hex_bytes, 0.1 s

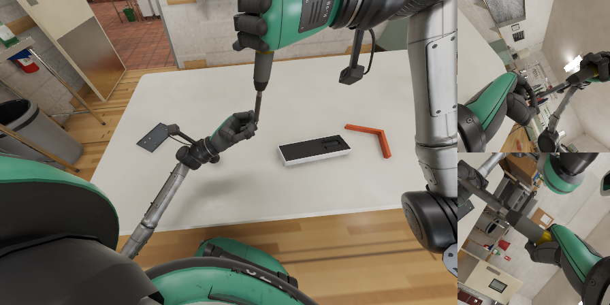R 8 81 313, -70 10 70, -70 7 -71, 0, tips 36 65 102, 20 35 71, 6 34 70, -9 31 66, -22 30 63. L 57 261 266, 80 -44 -41, -41 10 -91, 0, tips 18 -39 107, 19 -52 108, 7 -43 71, -10 -41 64, -21 -40 57. Base. Head 20 46. Camera 498, -4 81 58, 100 5 0

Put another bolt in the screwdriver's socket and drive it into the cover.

7D4801800800800800FFF800800800800800800800800800800800800800800800800800800800800800FFB800800800800800800800800800800800800800800800800800800800800
